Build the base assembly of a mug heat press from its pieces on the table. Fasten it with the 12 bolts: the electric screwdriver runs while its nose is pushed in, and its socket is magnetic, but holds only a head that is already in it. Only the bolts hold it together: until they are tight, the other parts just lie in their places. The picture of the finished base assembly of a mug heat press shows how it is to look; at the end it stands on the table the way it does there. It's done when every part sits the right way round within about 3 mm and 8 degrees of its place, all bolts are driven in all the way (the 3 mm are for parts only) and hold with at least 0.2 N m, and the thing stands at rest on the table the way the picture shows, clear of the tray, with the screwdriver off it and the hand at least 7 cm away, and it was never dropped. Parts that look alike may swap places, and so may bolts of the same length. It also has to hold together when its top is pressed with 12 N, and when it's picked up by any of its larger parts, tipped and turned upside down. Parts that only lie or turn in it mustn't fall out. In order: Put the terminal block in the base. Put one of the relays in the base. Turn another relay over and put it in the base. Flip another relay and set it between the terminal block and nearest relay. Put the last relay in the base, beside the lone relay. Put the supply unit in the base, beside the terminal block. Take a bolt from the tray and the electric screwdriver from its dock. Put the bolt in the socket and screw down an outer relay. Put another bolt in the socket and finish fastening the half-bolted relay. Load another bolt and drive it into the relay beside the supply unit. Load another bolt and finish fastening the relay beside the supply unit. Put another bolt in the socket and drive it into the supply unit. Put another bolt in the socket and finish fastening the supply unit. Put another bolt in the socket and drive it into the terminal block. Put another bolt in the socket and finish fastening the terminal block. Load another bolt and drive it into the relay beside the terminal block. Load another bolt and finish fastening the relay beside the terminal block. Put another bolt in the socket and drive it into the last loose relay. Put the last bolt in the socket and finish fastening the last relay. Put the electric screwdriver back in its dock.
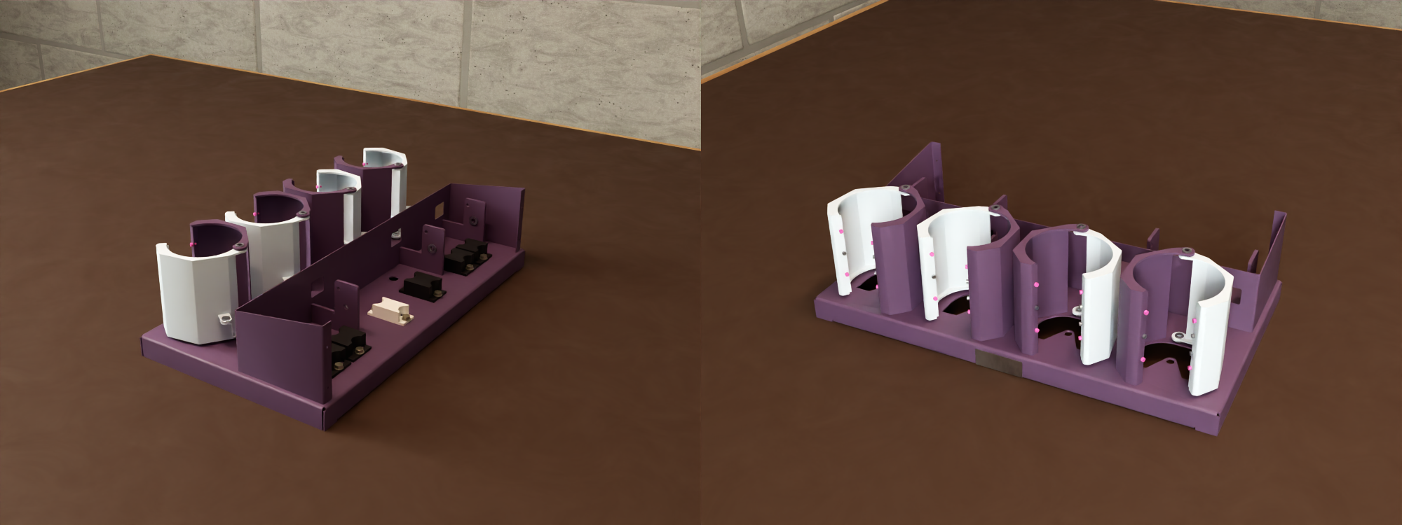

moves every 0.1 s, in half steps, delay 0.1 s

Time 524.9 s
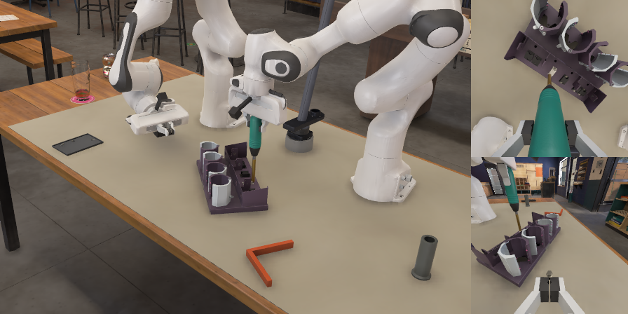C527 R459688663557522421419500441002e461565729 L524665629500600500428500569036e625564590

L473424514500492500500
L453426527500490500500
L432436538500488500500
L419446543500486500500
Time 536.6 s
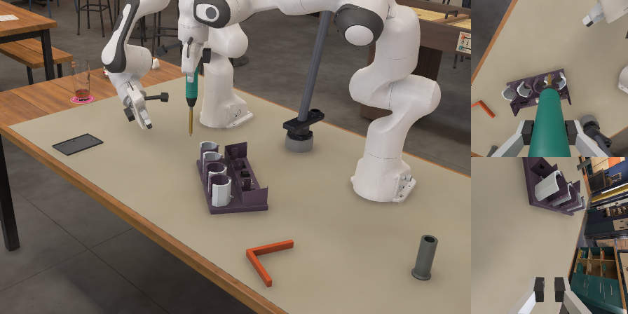C527 R438691680549555432504421439012e467559739 L478636647497600500506500600036e589567600

R466510517484454562500 L584498431501470497500e589486466
R467510518487452560500 L586498433499462498500
R468510517488450557500 L587498432501456497500
R467512516488448557500 L587500435501452497500
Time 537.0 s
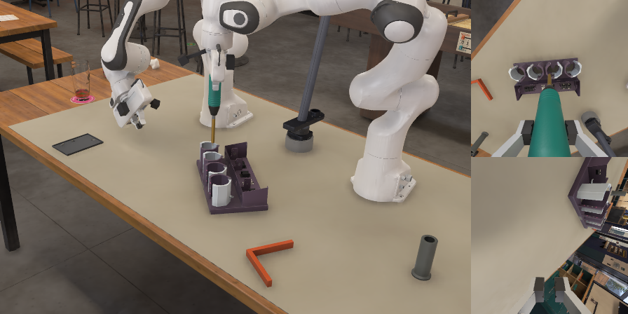C527 R430693684543568441557429460012e468559739 L495636633497600499486501599036e608563594

R466512517489446554500 L583502432502450499500
R466512517492444552500 L578520435502448499500
R467512518493442549500 L569542441502446499500
R467510518494440548500 L552568458499454498500
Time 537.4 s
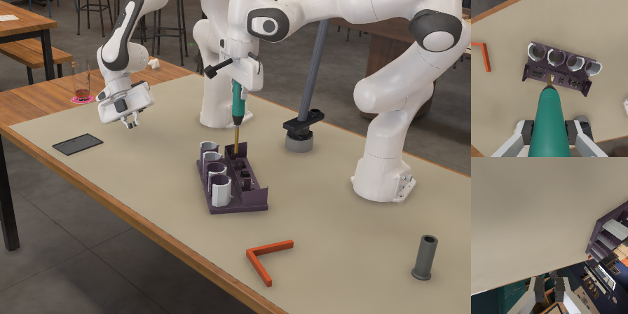C527 R422696688535580452592461502012e468559738 L515640618498600499447500585036e631567586

R467510518495438545500 L531584478499464498500
R467510518497436544500 L516584492500478500500
R467512518497434542500 L509570495500490500500
R465510519501434539500 L503550498
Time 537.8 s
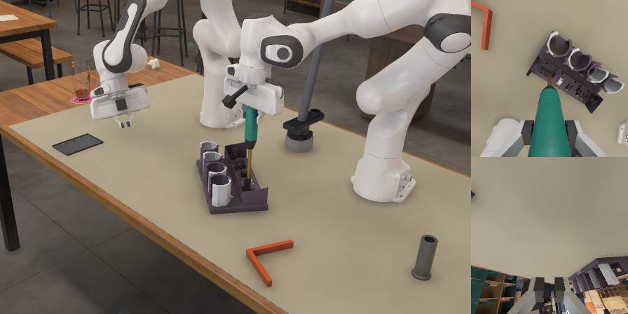C527 R415697691528588462590490542012e467559738 L521655613499600498429500571036e632565588

R465510519502432537500 L500534500500500500500
R464512518502432534500 L500518500
R462516519506430532500
R460518520507430531500
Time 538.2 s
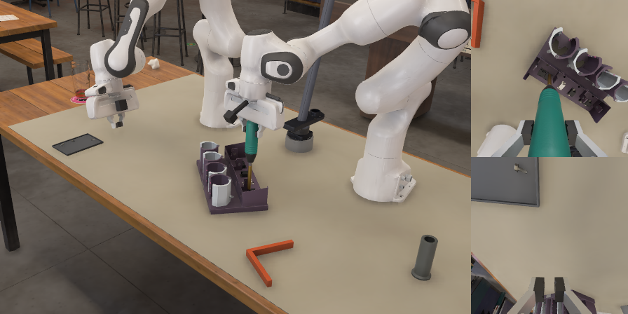C527 R408699695519595474558511581012e465561736 L521664613499600498429500570036e628564589

R459518521508428528500
R457524522510428524500e479518478
R455528523512428523500
R455532526513430520500
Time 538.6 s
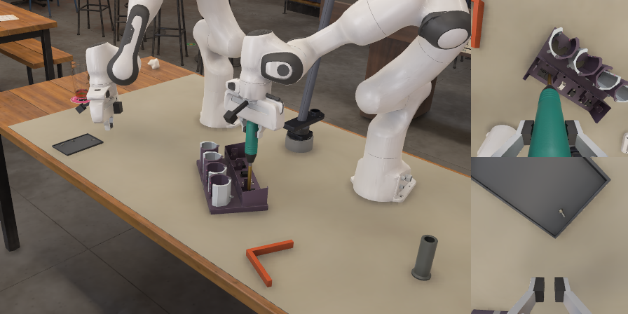C527 R399703699509599487504512599012e461564733 L521663613499600498429500570036e628564589

R453532527512436516500
R460530522511454510500
R470522516507472507500
R485512509503488505500
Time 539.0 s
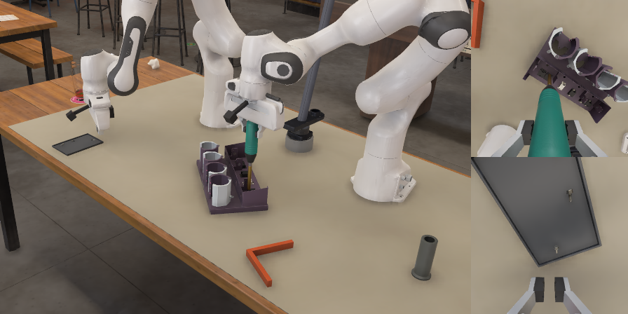C527 R390710704501600499458502591012e454569729 L521663613499600498429500570036e628564589

R495504503
hold
hold
hold
hold
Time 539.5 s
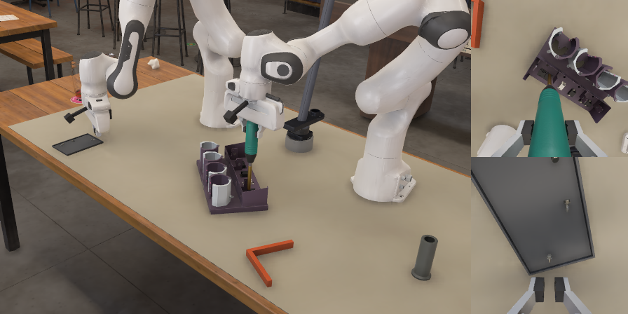C527 R388711705499600500453500588012e452570729 L521663613499600498429500570036e628564589

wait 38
R493502497500498500500 L500500500
R486506492500496500500 L499502503
R478508488500494500500 L499504503
R474508485500494500500 L499504503
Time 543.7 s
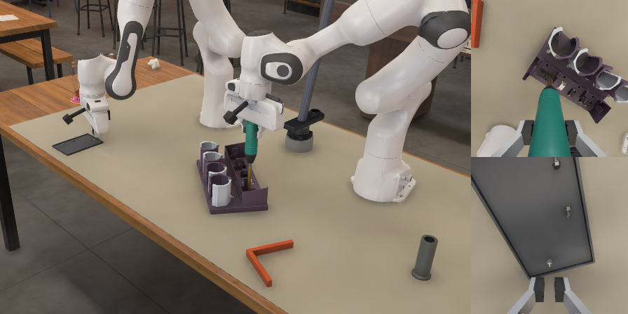C527 R386712704499600500452500588012e451571728 L521664613499600498429500570036e628564589

R477508489500494500500 L500504500
R487512494 L500504500
R493510497 L502504499
R499508498e490506506 L500504500
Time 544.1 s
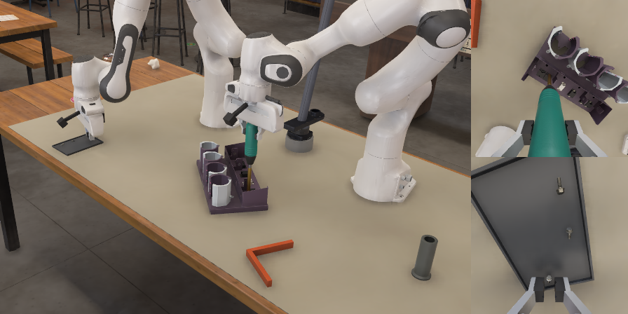C527 R382714702499600500449500586012e448574727 L521665613499600498429500570036e627564590

R500504500
R500504500
R502504499
R500504500
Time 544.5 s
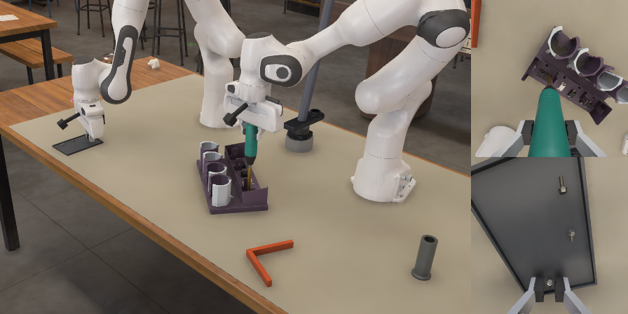C527 R382716702499600500449499586012e447575727 L521665613499600498429500570036e627564590

R500504500
hold
hold
R500500500500500500494
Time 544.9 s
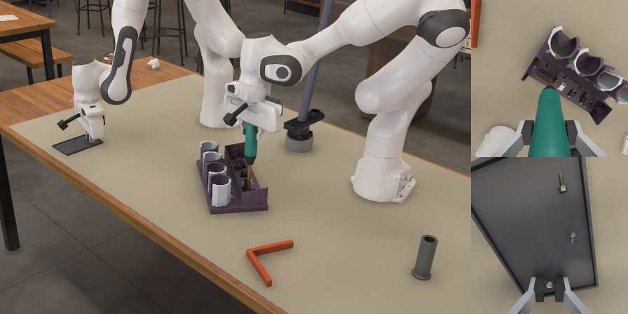C527 R382716702499600500449500586012e446575727 L521665613499600498429500570036e627564590

hold
hold
hold
hold
R500500500500500500497
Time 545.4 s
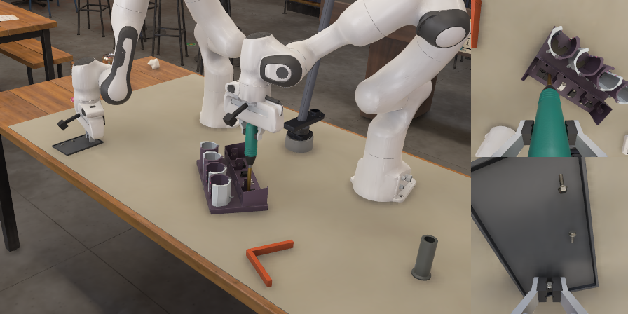C527 R382716702499600500449500586006e446575727 L521665613499600498429500570036e627564590

R500498500
R499490498
R497484495
R488486488
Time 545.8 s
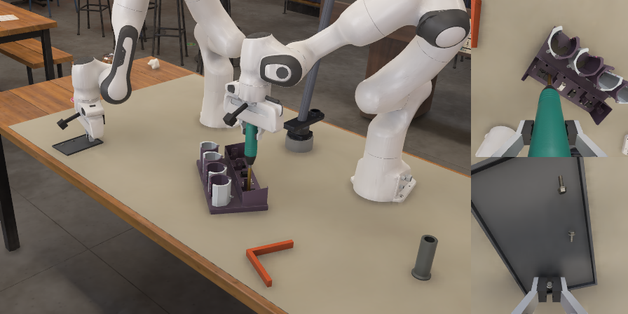C527 R381714701499600500449500586006e447574728 L521665613499600498429500570036e627564590

R482494483
R486504485
R492510491
R498510497
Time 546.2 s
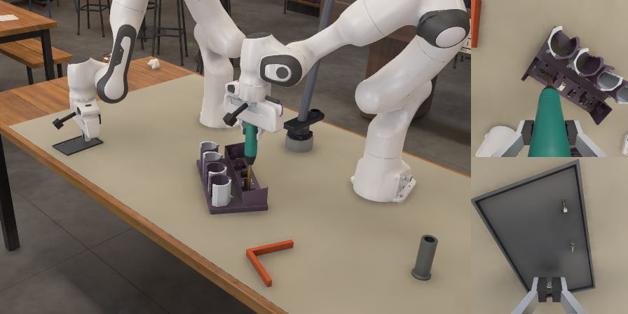C527 R379714698499600500449500586006e447575727 L521665613499600498429500570036e627564590

R500508500
R500506500
R498506501
R500504500
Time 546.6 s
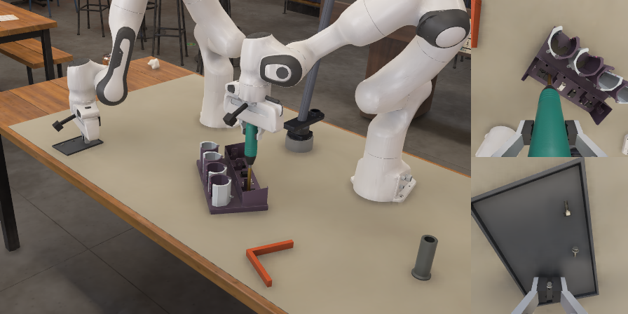C527 R379716698499600500449500586006e445577726 L521665613499600498429500570036e627564590

R500502500500500500505
hold
hold
hold
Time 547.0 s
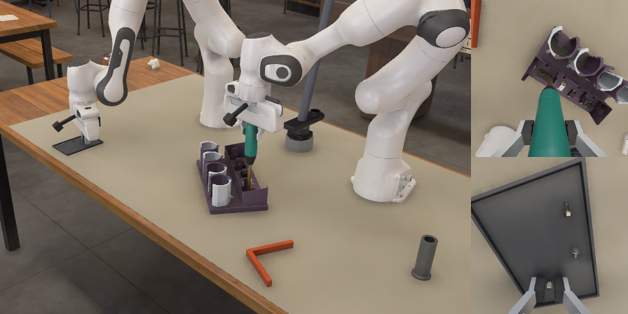C527 R379716698499600500449500586011e445577726 L521665613499600498429500570036e627564590

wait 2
R500498500
R500492500
R504486502
R514486508
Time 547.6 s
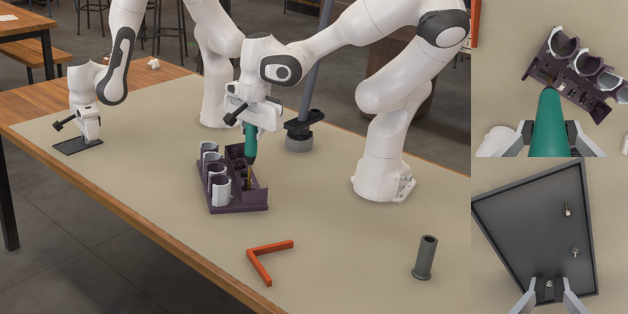C527 R379715698499600500449500586011e446576726 L521665613499600498429500570036e627564590

R525490513
R526494515
R516496511
R509500506
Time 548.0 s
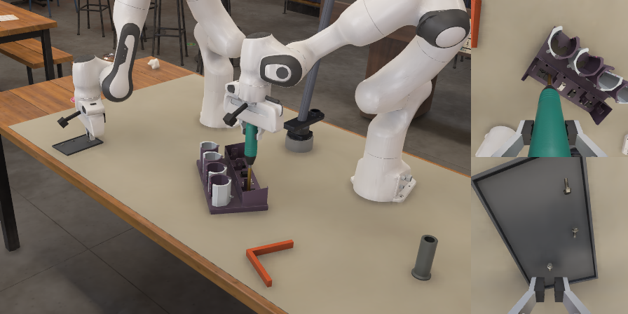C527 R383713701499600500449499586011e448573728 L521665613499600498429500570036e627564590

hold
hold
hold
hold
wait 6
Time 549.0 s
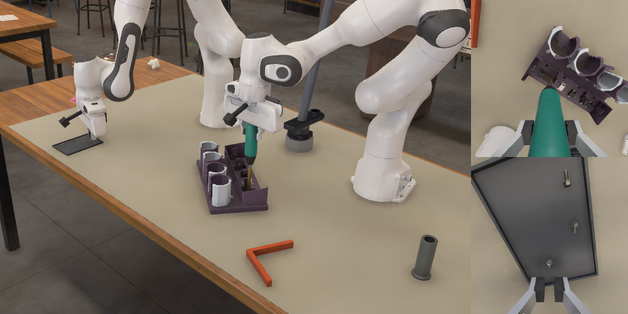C527 R384713701499600500449500586011e449573728 L521665613499600498429500570036e627564590

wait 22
R500500500500500500503
R499504498 L502502499
R495512496
R496514498500500500496 L503500498
R497508499 L502500496
R500504500
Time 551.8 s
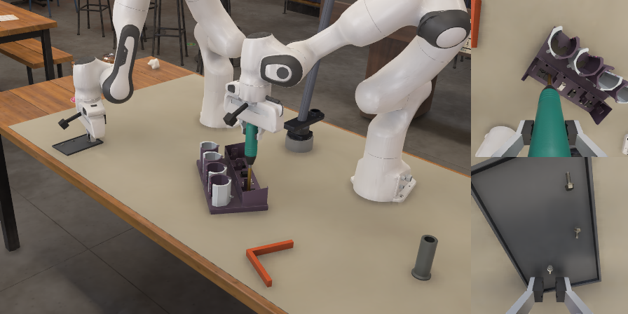C527 R383715701499600500449500586014e447574728 L521665613499600499429500570036e627564590

R500504500 L500500500
R500506500 L499500503
R500506500
L498500501
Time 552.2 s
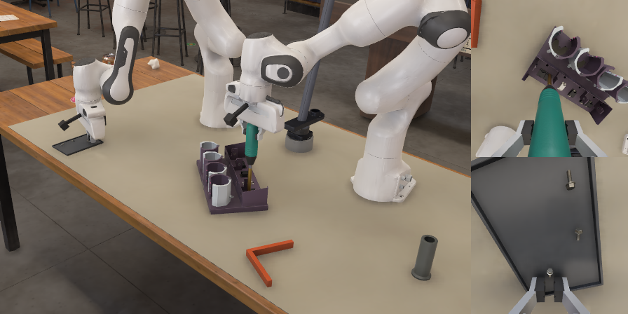C527 R383716701499600500449500586010e446575727 L521665613499600498429500570036e627564590

R500502500500500500490 L497500499
R500500500 L497500499
L500500500
hold
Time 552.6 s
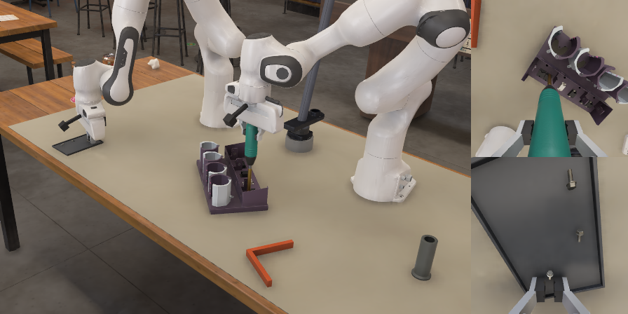C527 R383717701499600500449500586003e446575727 L521666613499600499429500570036e627564590

hold
R500496500
R500488500
R500482500
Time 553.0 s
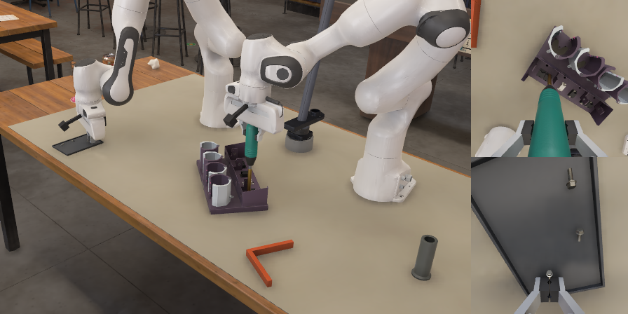C527 R383717701499600500449500586002e446575727 L521666613499600499429500570036e627564590

R500482500
R500490500
R500496500
hold
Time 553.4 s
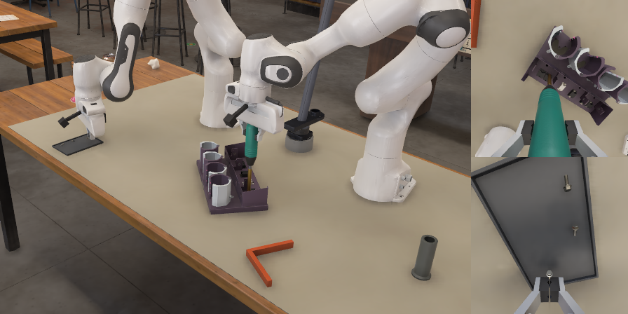C527 R383713701499600500449500586002e448573728 L521666613499600499429500570036e627564590

hold
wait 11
R500498500
R500488500496508498500 L500502500
R504474500495522496500 L502508499
